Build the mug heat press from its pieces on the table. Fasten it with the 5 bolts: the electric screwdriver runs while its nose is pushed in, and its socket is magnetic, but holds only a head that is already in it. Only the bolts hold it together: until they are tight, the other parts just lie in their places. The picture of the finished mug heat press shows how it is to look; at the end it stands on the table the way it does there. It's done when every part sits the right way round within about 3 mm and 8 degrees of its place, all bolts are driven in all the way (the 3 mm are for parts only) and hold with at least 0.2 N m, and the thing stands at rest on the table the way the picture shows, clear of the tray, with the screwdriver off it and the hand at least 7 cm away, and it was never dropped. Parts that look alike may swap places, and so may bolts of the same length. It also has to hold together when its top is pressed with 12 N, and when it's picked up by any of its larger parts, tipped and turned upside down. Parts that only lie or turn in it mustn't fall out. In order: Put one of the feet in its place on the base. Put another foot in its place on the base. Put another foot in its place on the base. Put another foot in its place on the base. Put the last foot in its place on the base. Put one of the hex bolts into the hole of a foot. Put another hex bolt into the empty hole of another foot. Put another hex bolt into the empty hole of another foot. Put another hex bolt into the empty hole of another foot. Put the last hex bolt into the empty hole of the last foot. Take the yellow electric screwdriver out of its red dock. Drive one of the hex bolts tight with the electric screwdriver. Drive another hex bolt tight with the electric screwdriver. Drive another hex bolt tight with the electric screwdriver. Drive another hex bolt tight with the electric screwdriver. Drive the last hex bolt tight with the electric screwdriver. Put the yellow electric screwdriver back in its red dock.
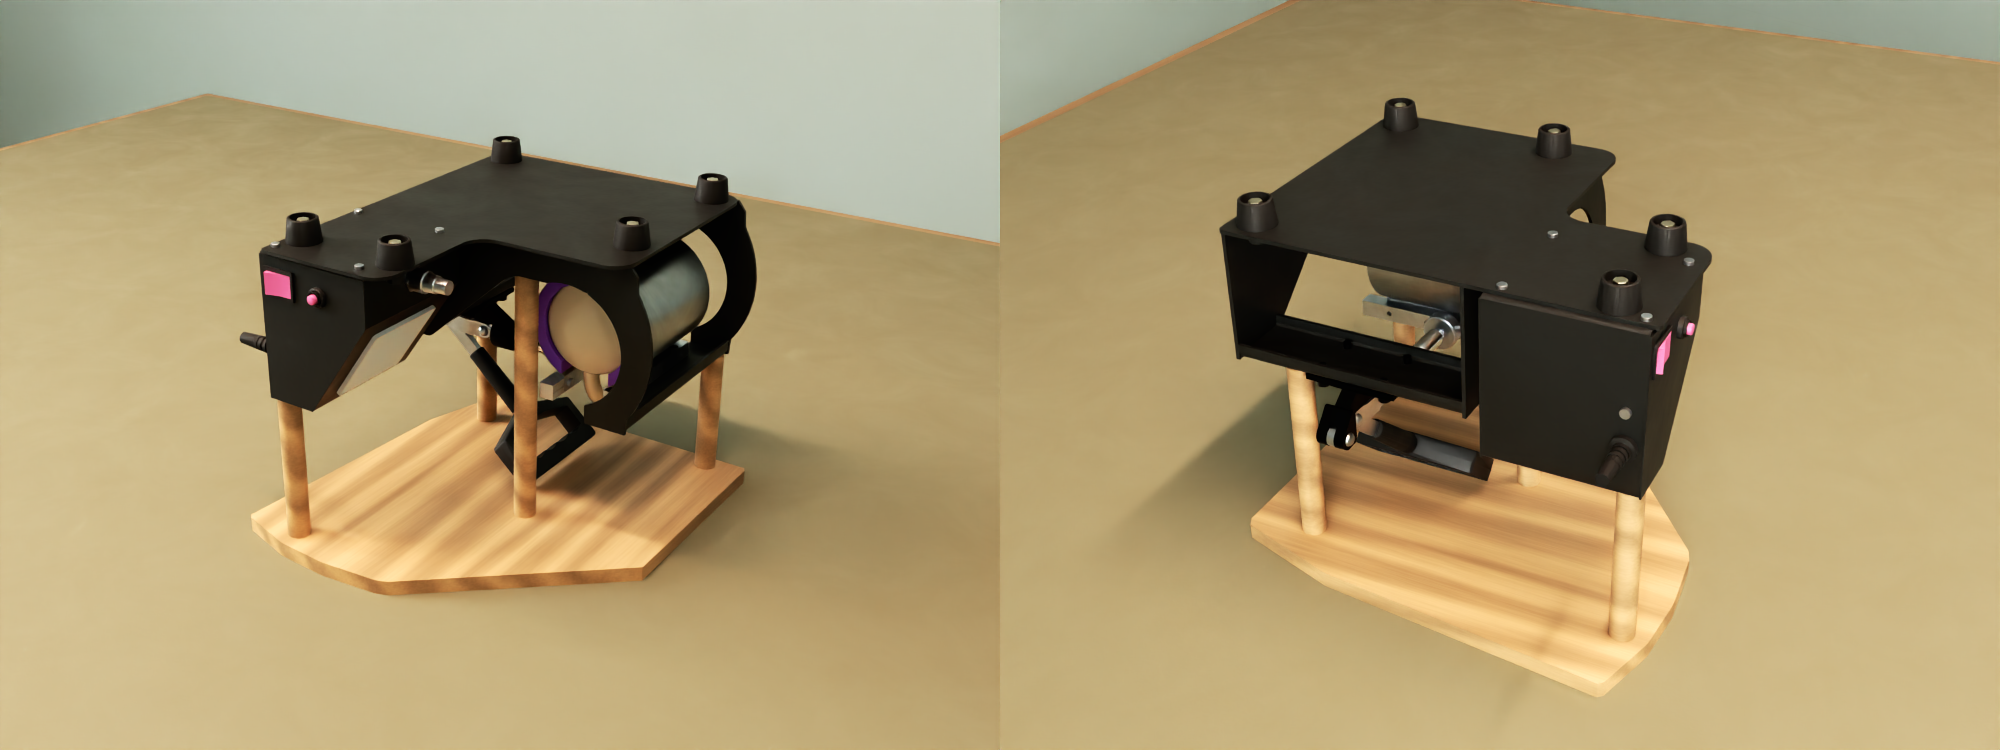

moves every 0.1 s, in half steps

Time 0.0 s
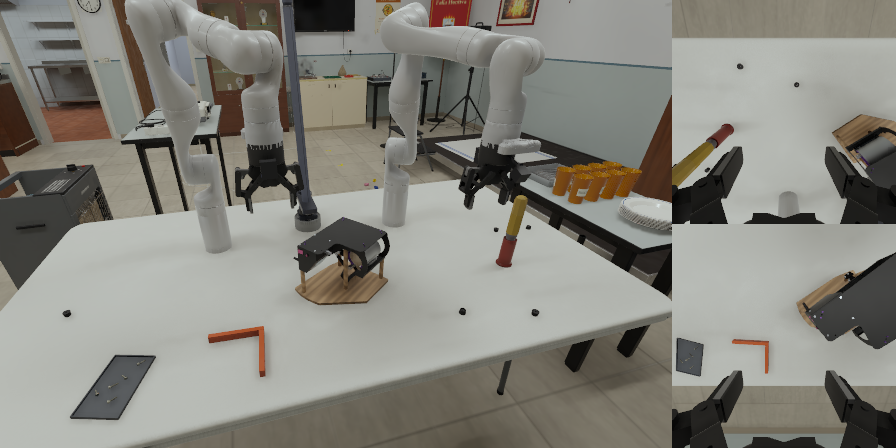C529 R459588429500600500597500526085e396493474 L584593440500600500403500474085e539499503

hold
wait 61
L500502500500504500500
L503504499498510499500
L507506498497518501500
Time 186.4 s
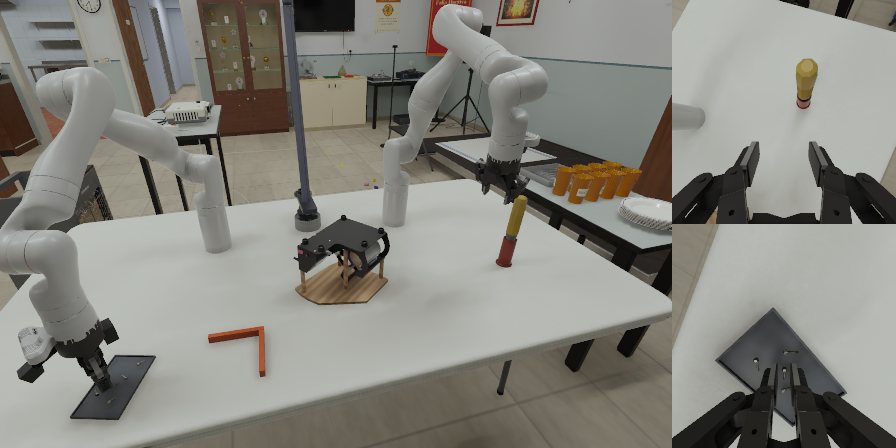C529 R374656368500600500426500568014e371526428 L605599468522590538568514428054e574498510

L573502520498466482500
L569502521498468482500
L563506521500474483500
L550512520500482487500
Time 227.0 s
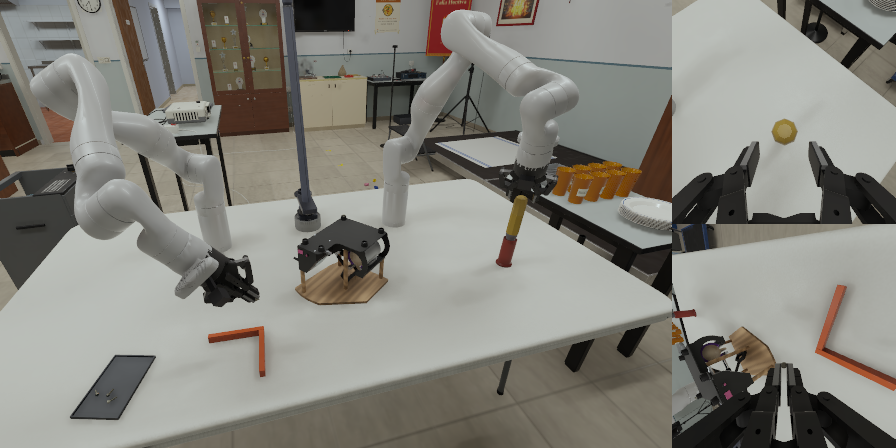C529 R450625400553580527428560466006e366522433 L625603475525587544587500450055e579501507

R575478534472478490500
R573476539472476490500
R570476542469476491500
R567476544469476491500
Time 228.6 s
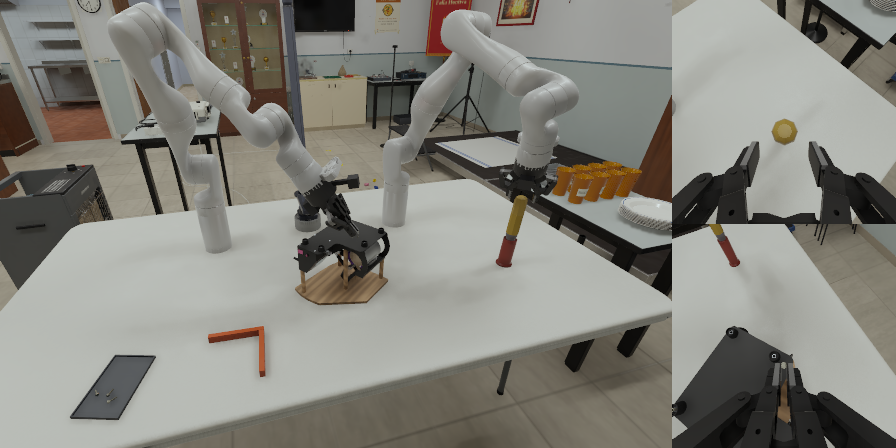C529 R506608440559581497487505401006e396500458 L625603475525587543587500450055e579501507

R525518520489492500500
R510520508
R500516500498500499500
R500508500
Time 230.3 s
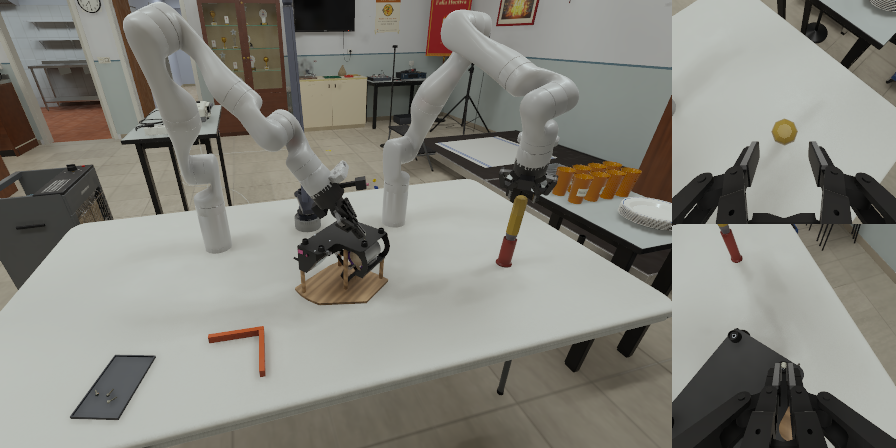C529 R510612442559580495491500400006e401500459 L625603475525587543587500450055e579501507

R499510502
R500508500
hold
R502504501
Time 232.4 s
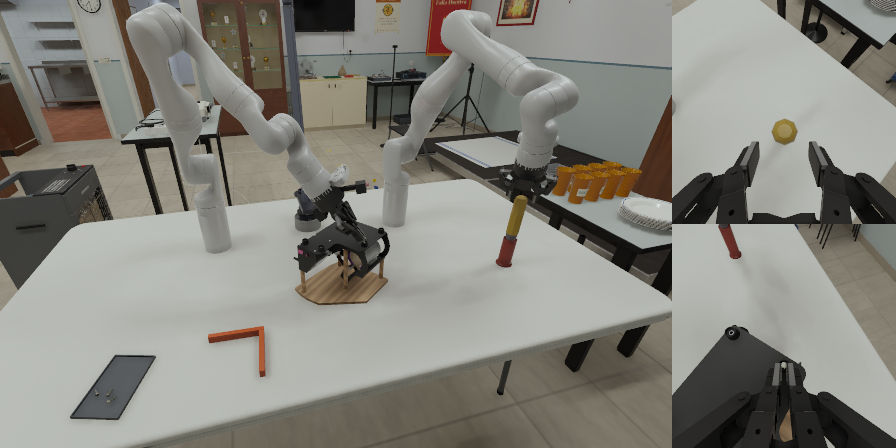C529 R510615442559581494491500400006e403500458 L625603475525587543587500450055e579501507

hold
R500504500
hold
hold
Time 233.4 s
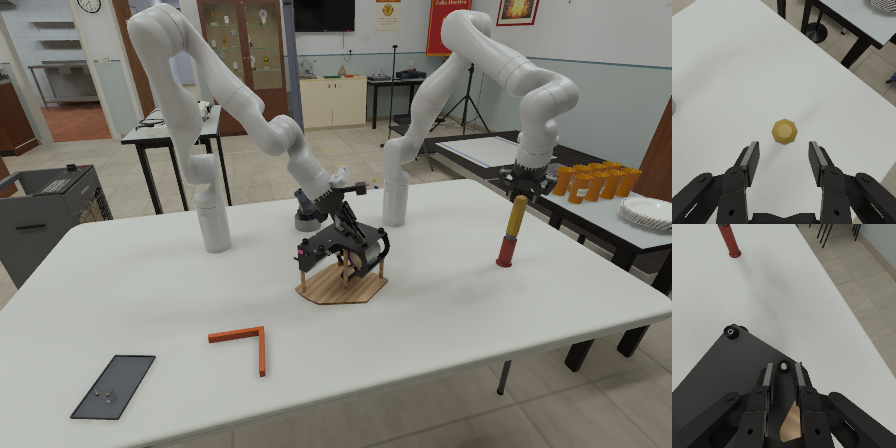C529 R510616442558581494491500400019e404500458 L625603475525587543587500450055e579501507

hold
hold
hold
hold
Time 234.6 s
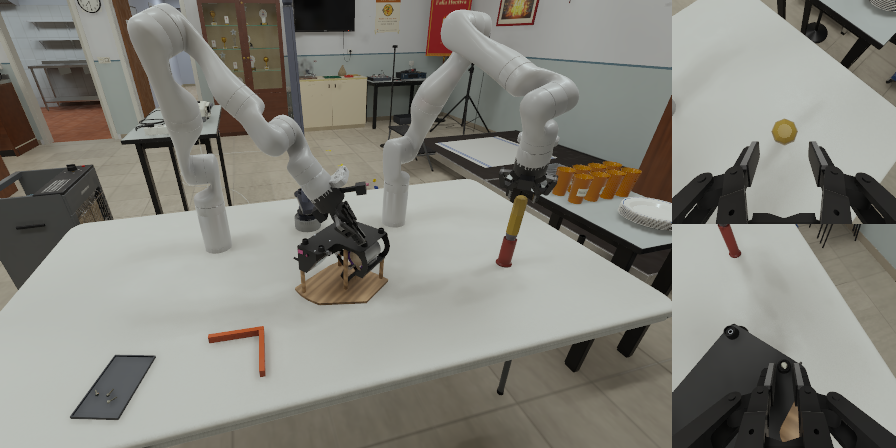C529 R510616442559581494491500400019e404500458 L625603475525587543587500450055e579501507

hold
hold
hold
hold
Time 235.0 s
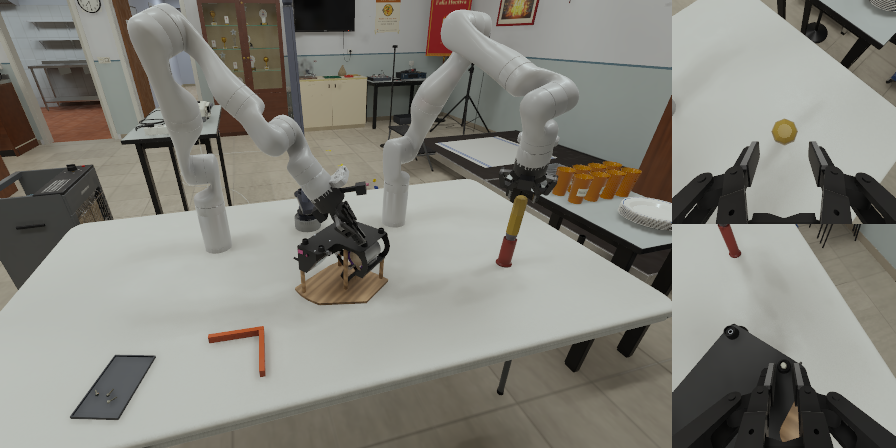C529 R510616442559581494491500400019e404500458 L625603475525587543587500450055e579501507

hold
hold
hold
hold
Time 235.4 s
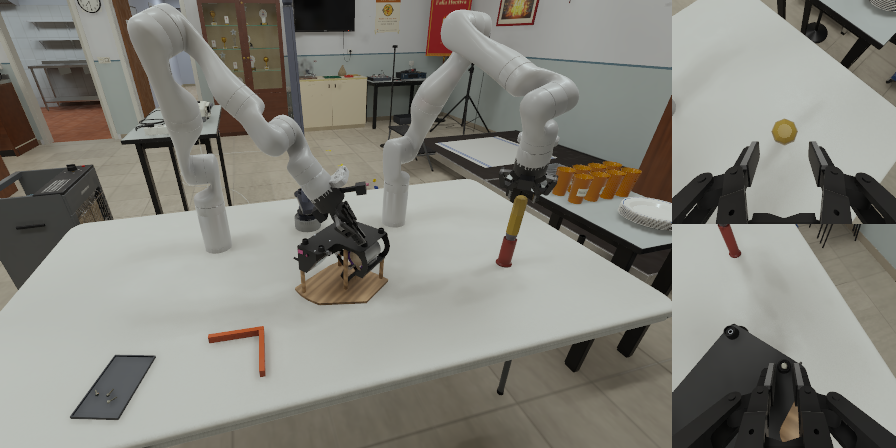C529 R510616442559581494491500400019e404500458 L625603475525587543587500450055e579501507

hold
hold
hold
hold
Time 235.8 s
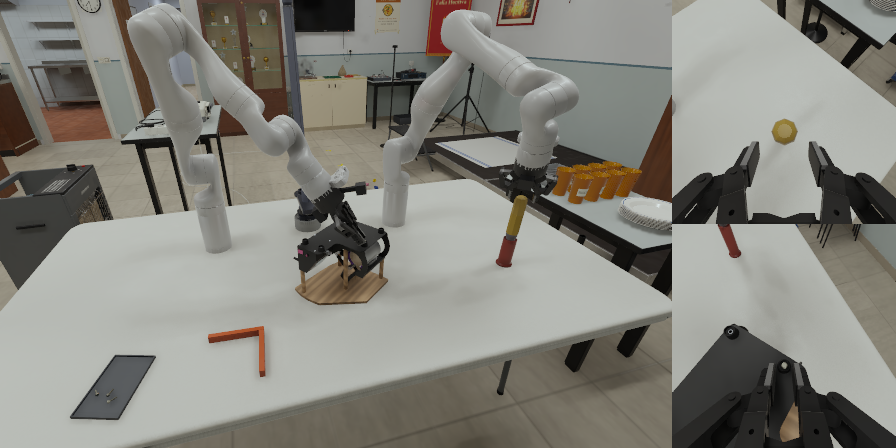C529 R510616442559581494491500400019e404500458 L625603475525587543587500450055e579501507

hold
hold
hold
hold
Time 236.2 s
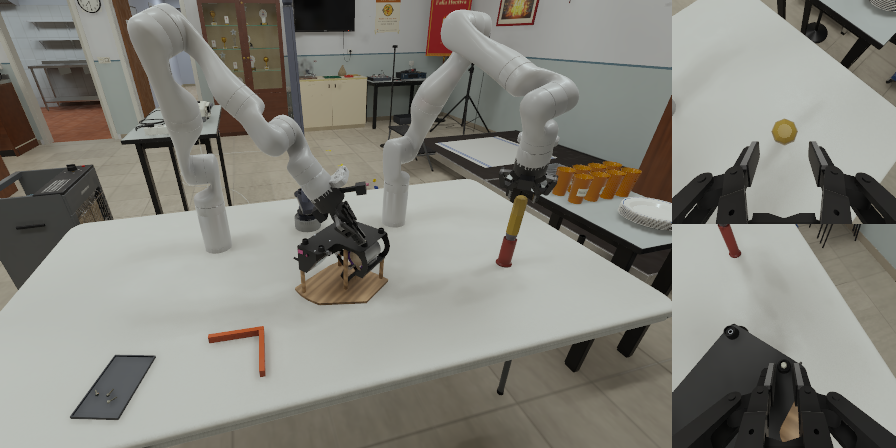C529 R510616442559581494491500400019e404500458 L625603475525587543587500450055e579501507

hold
hold
hold
hold
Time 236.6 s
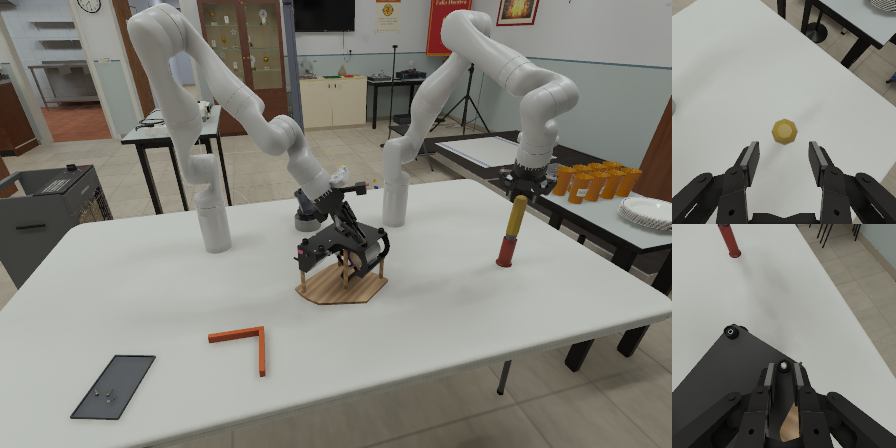C529 R510616442559581494491500400019e404500458 L625603475525587543587500450055e579501507

hold
hold
R500496500
R500490500
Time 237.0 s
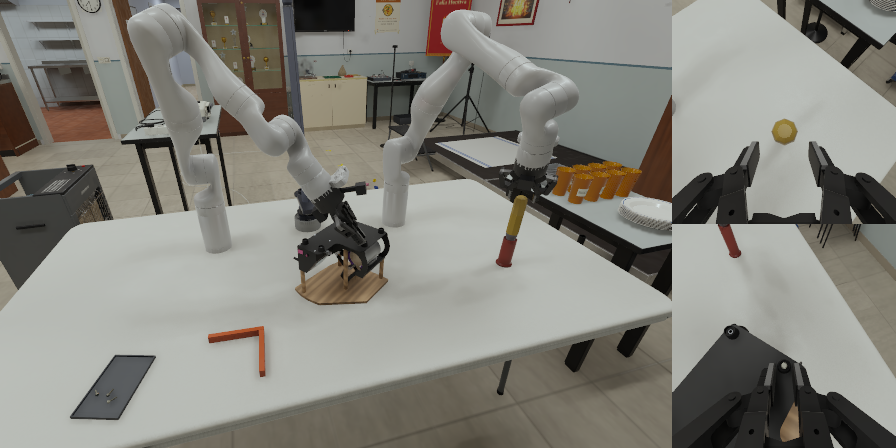C529 R509616443558581494491500400019e403500458 L625603475525587543587500450055e579501507

R500476500
R500462500502502501500
R490452492506506502500
R467456479511514504500
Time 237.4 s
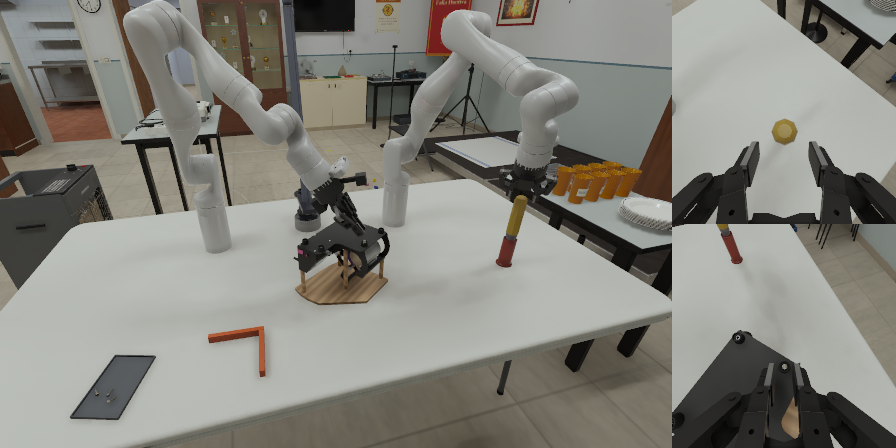C529 R509608442558581495489501401019e400498461 L625603475525587544587500450055e579501507

R444468460514522507500
R428484452520526509500
R420496445523528508500
R413504441521530508500
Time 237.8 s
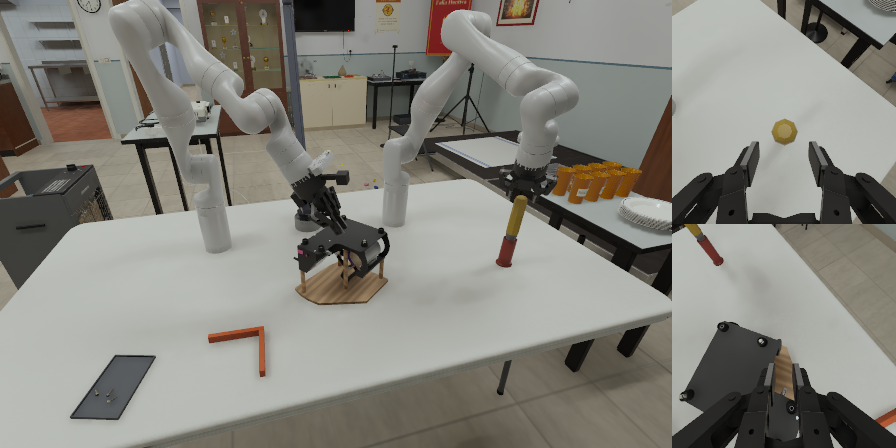C529 R495604433552585495471512405019e391496465 L625603475525587544587500450055e579501507

R411506442520532509494
R407508440519532511500
R406510438519532511500
R407512439517532511500
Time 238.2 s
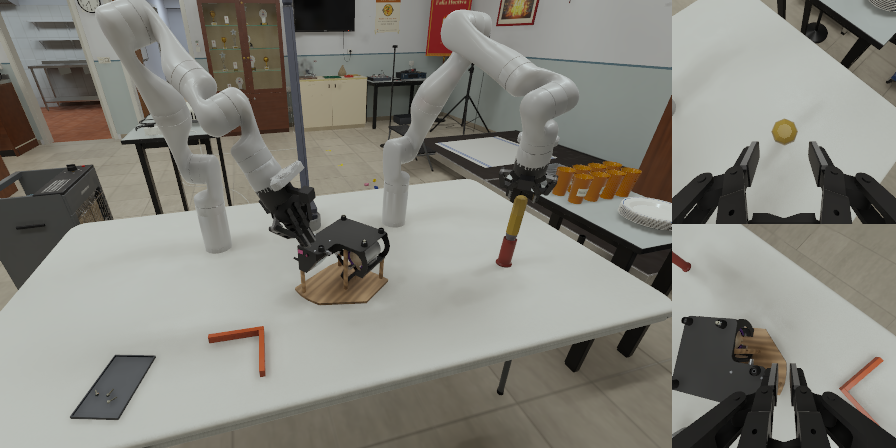C529 R476605421545589495449522417013e384496466 L625603475525587544587500450055e579501507

R409512439517532511500
R411512442517534511500
R409512441516534510500
R408512443515534512500
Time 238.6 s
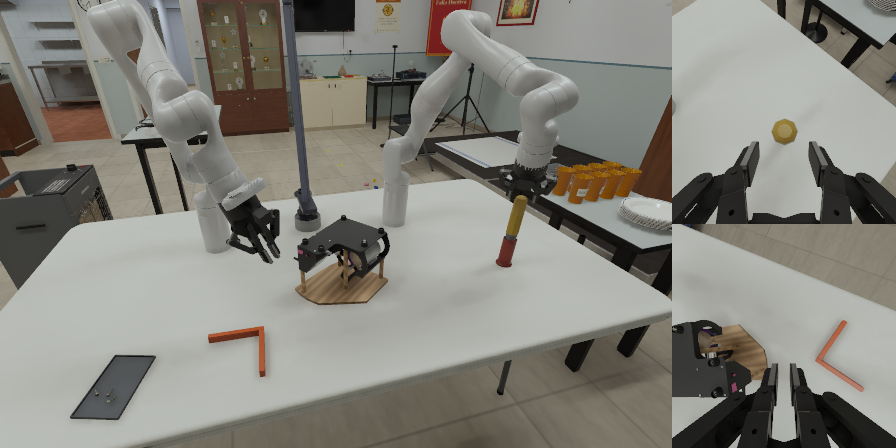C529 R457607408538592496429527435013e381497464 L625603475525587543587500450055e579501507

R408512443515534512500
R408512443513534511500
R408516443511534510500
R411516442511534510500
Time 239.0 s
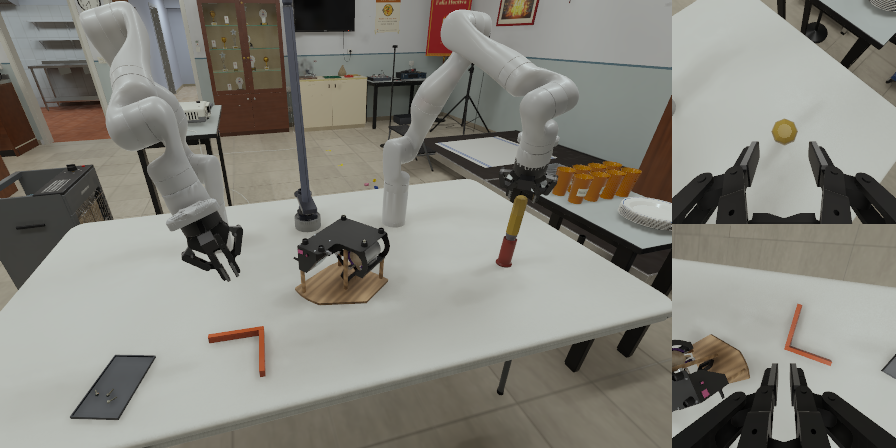C529 R437610396530595497413526457013e379499461 L625603475525587543587500450055e579501507

R412520443511534510500
R414528445510534512500
R415532448510534512500
R413538447509536512500e490528458
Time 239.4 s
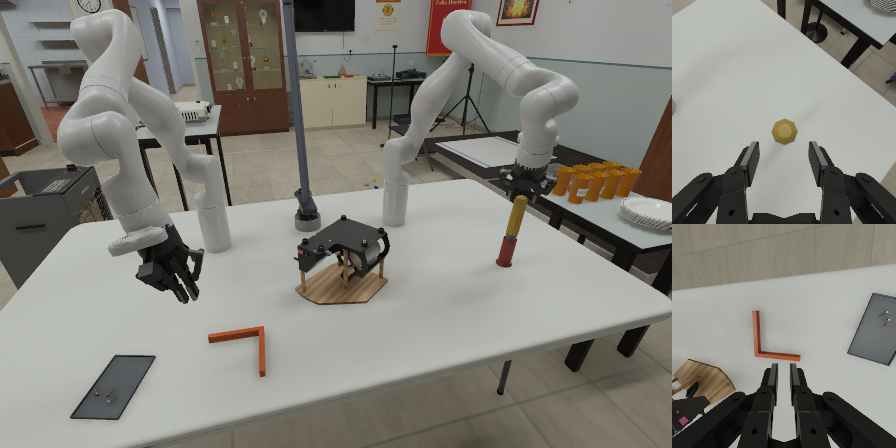C529 R419615384522597498404522483013e378503453 L625603475525587543587500450055e579501507

R415544448507536511500
R419552449507536511500
R424556451507534511500
R425562454506534513500
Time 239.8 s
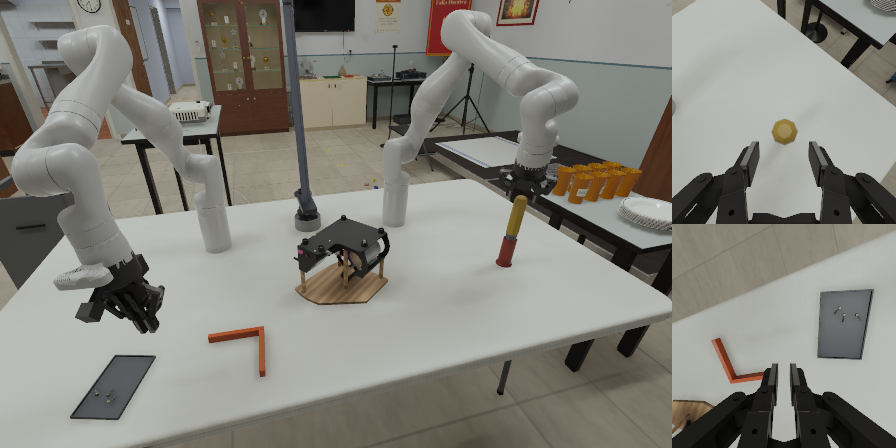C529 R401626374515599499402515509013e376510443 L625603475525587543587500450055e579501507

R429568455504536512500
R435574455502536511500
R439576457502536511500
R443572462502534511500
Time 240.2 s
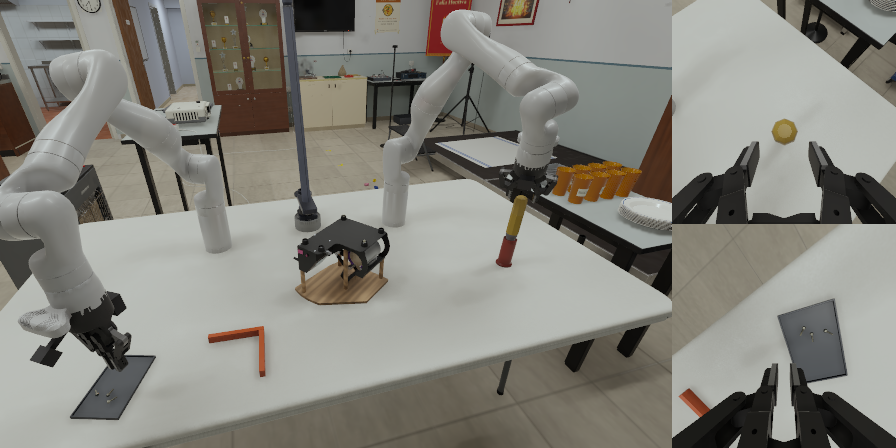C529 R387641364507600500407506535013e377520432 L625603475525587543587500450055e579501507

R452568468500530511500
R467562475499522508500
R481550482500514506500
R490536492
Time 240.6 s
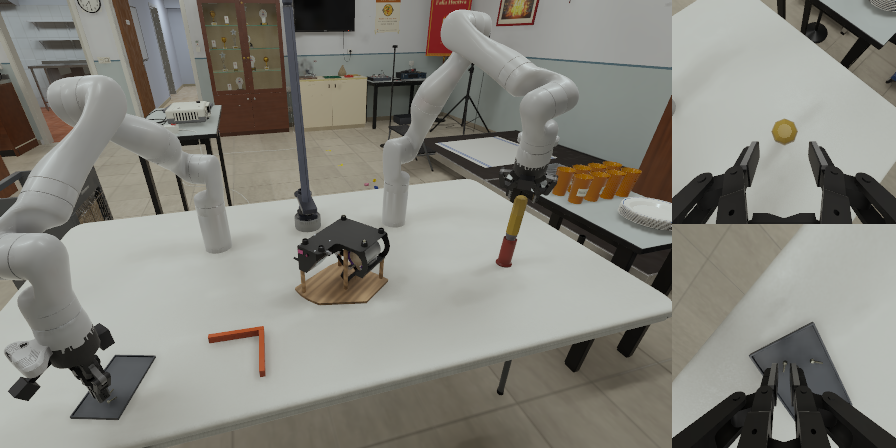C529 R378654359501600500414500551013e378529424 L625603475525587543587500450055e579501507

R501520498
hold
R500500500
hold
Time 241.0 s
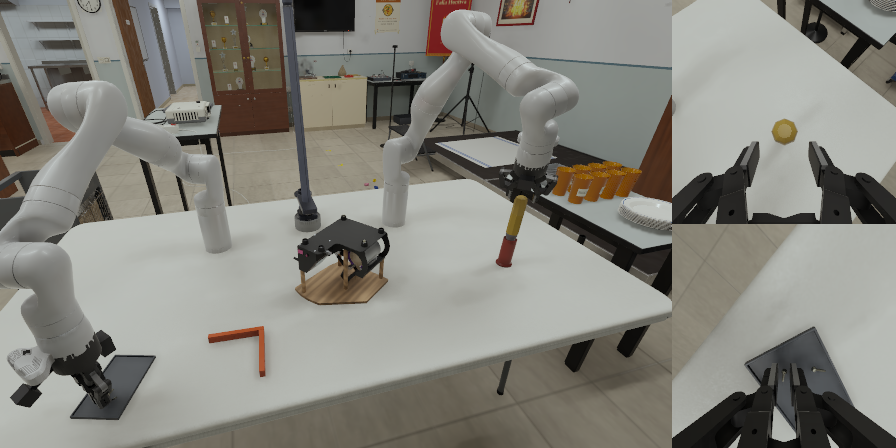C529 R379656359500600500414500551013e378530423 L625603475525587543587500450055e579501507

hold
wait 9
R500504500
R500508500
R500512500
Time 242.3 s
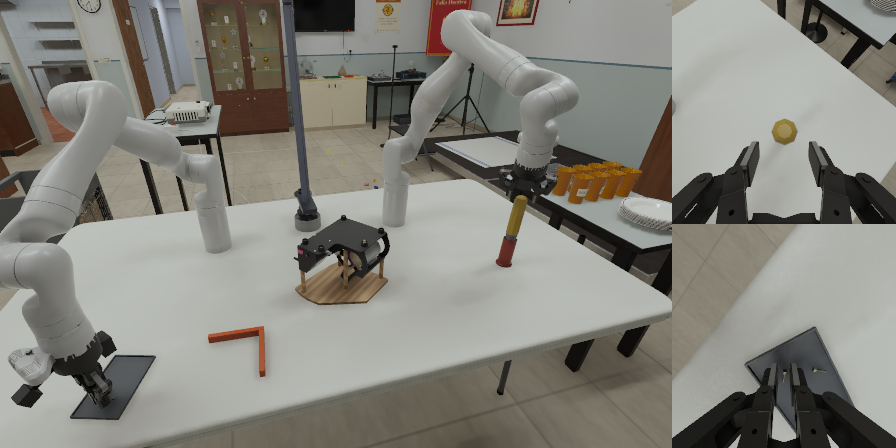C529 R379657359500600500414500551013e378531423 L625603475525587543587500450055e579501507

R500512500
R501510498
R503508499
R503506499
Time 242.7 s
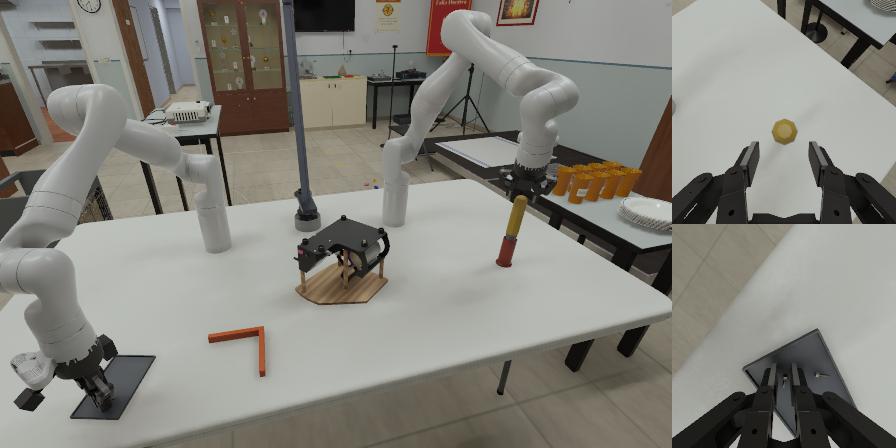C529 R379659359500600500414500551013e378532422 L625603475525587543587500450055e579501507

R501504498500500500487
R500504500
hold
hold
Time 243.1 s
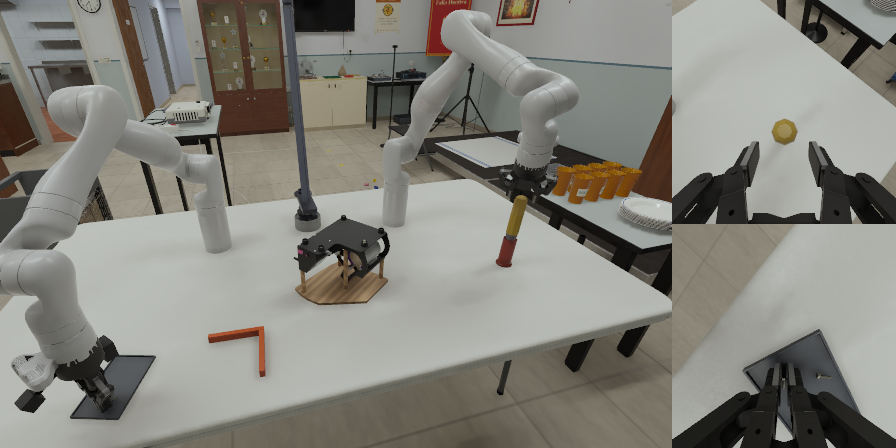C529 R379660358500600500414500551006e379532421 L625603475525587543587500450055e579501507

hold
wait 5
Re515500499
hold
hold
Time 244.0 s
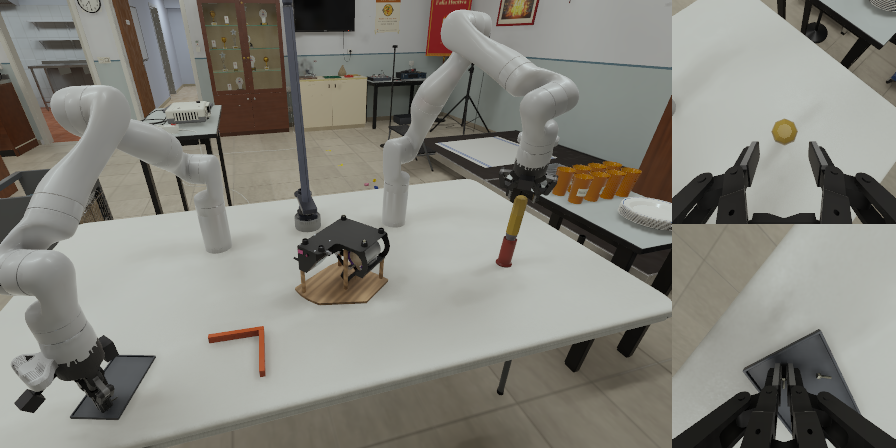C529 R379660358500600500414500551006e380532421 L625603475525587543587500450055e579501507

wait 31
R500498500
R500492500
R500476500
R501458498
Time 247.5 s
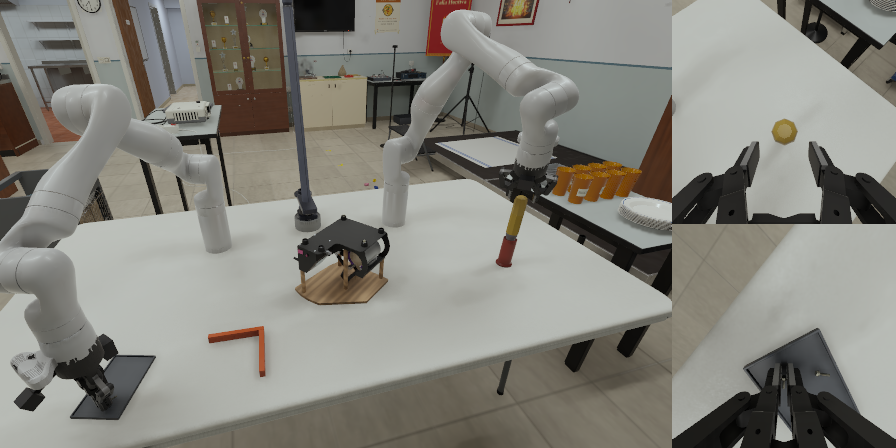C529 R379658359500600500414500551006e380531422 L625603475525587543587500450055e579501507

R499446504501492496500
R493438512503482491500
R488428521504476484500
R488420528503470480500
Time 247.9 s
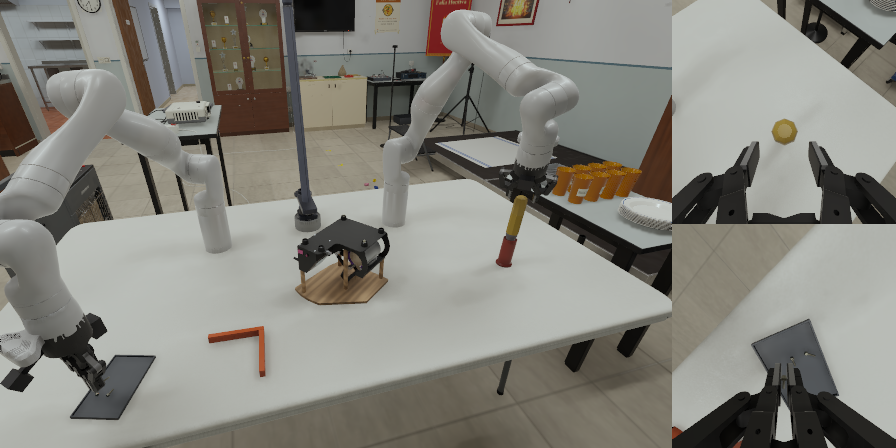C529 R378645361506600501409505542006e375525428 L625603475525587544587500450055e579501507

R489416536502466477500
R487414540502466477500
R485412541502466477500
R487414542500466477500
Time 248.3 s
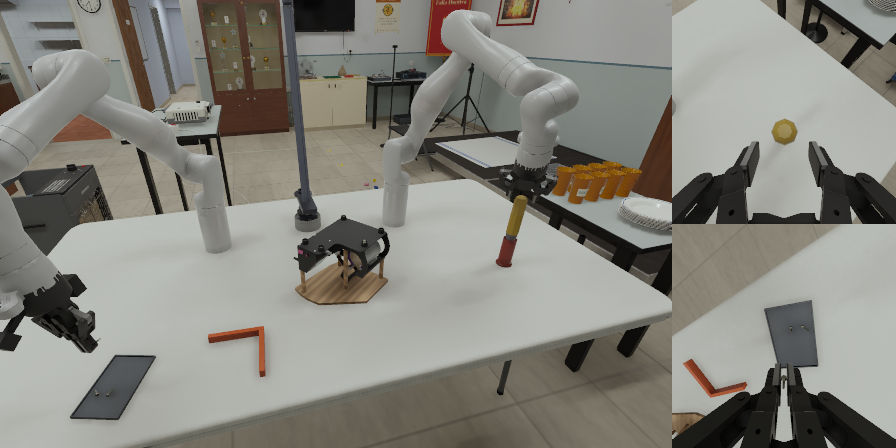C529 R375627369520598505403519518006e365518437 L625603475525587544587500450055e579501507

R485416546498468476500
R487418548498468476500
R490420552496468475500
R497424556496468475500
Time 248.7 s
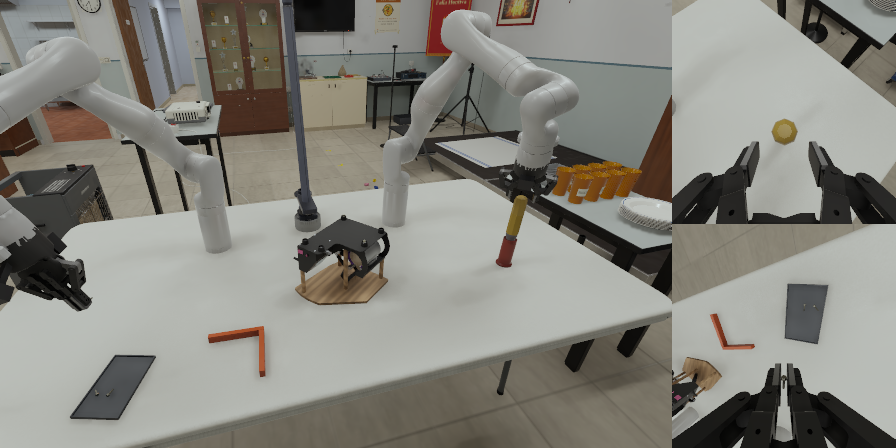C529 R373609379534594509406534495006e356513447 L625603475525587544587500450055e579501507

R507430562494468476500
R518438566494468476500
R530444569492468476500
R540452572491470473500
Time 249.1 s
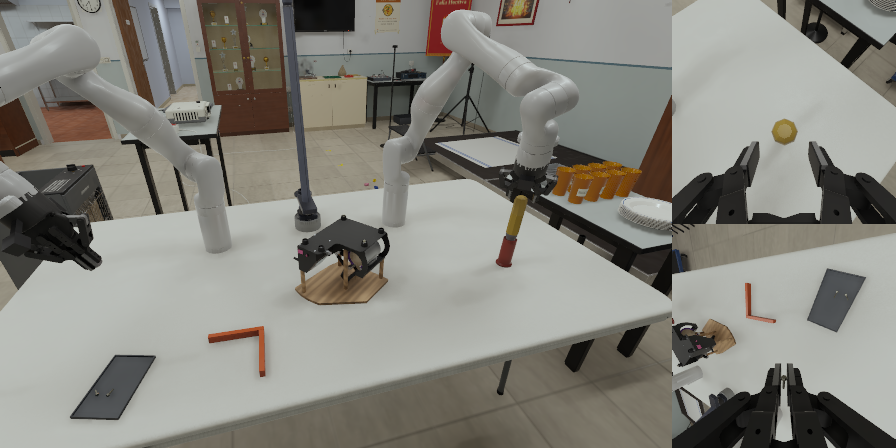C529 R376596392546588513417548472006e352508458 L625603475525587544587500450055e579501507

R551460572491470473500e485478554
R555468571488472474500
R561478571488472474500
R563484572486474474500
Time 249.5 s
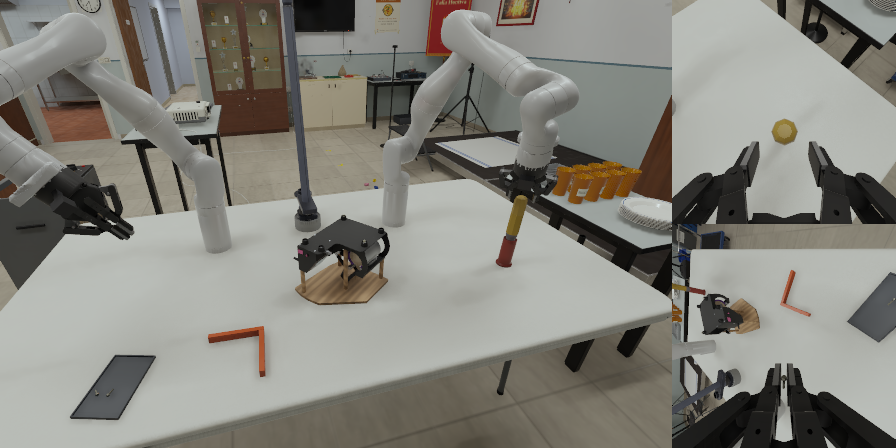C529 R388589407558580516435558451006e350503469 L625603475525587544587500450055e579501507

R569492572487474472500
R571496568484474473500
R570500564482476472500
R568502563482476472500
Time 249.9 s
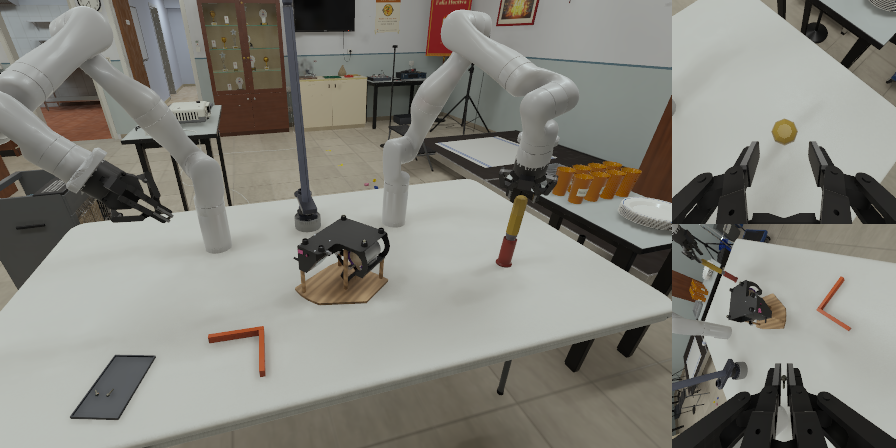C529 R403588422569569520458561434006e350500478 L625603475525587544587500450055e579501507

R568502565482478472500
R572502565481480472500
R575504563481480472500e485500522
R575506563478480473500
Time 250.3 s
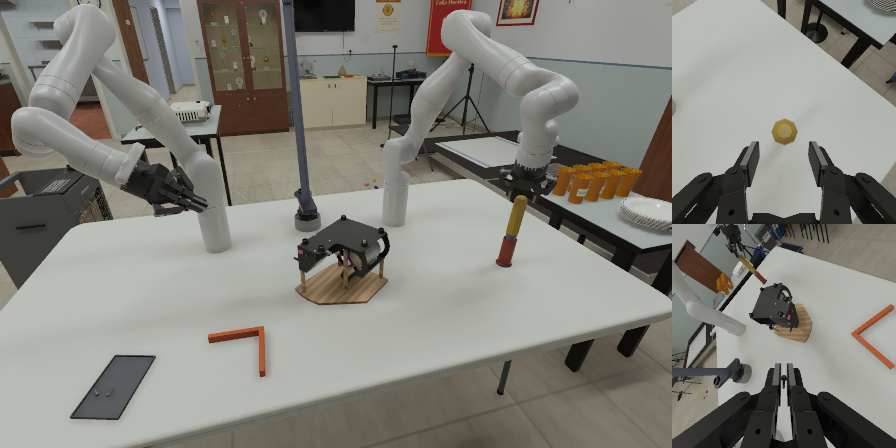C529 R418588435579557523481557420006e349499482 L625603475525587544587500450055e579501507

R576506560478482473500
R580508555479484471500
R585510548479486471500
R587514542477486470500
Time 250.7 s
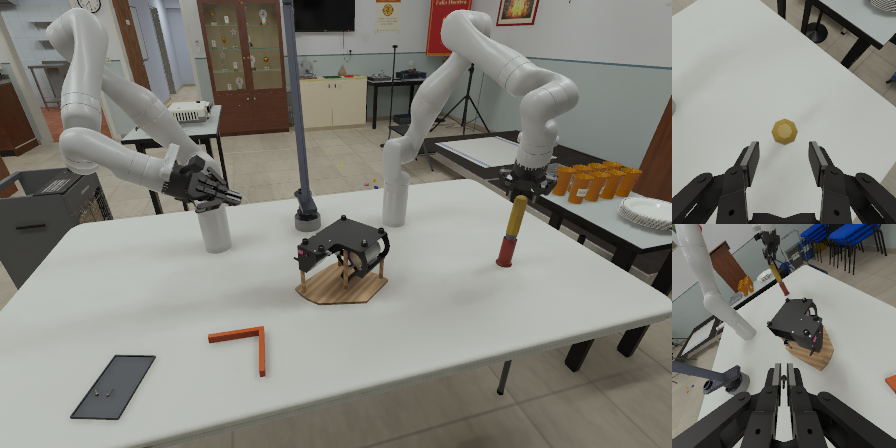C529 R435590447586544525503545411006e344502481 L625603475525587544587500450055e579501507

R589520530474488471500
R591526520474488471500
R589532502474490471500
R586536485474492471500
